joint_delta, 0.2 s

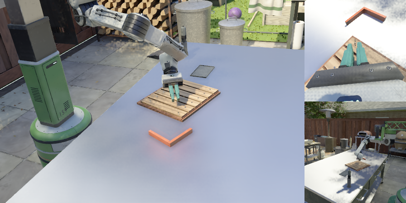R joints 25 92 -129 105 -133 101 150, 793 -61 831, 45 -73 -52, -85 -52 0, 13. Torso joints 397. Base. Camera 1344 -1214 1559, -44 75 -50, 89 45 -10

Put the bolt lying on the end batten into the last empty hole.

R475477487460492527511500 B500500500
